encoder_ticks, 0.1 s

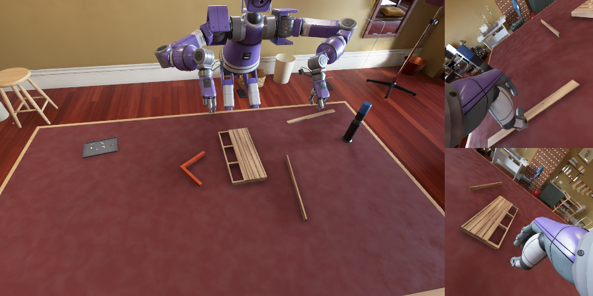R joints 79 67 -36 123 56 -82 45, 512 -279 142, 0 0 -100, 100 0 0, 27, tips 15 26 125, 24 68 126, 7 68 126, -10 40 66. L joints 135 72 -117 128 46 -63 78, 489 268 72, -1 0 -100, -99 -15 1, 18, tips 17 -24 106, 17 -70 107, 6 -43 74, -10 -40 66. Torso joints 327. Base. Camera 1376 -371 789, -67 12 -73, 15 99 2
2945,2813,1633,3444,2688,1116,2555,27,15,26,125,24,68,126,7,68,126,-10,40,66,3587,2865,713,3502,2572,1328,2938,18,17,-24,106,17,-70,107,6,-43,74,-10,-40,66,327,0,0,2048

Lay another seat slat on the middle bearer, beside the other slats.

2944,2813,1633,3444,2688,1116,2555,26,15,26,125,24,67,126,7,68,126,-10,41,65,3524,2843,703,3496,2495,1331,3017,18,17,-24,106,17,-70,107,6,-43,74,-10,-40,66,327,0,0,2048
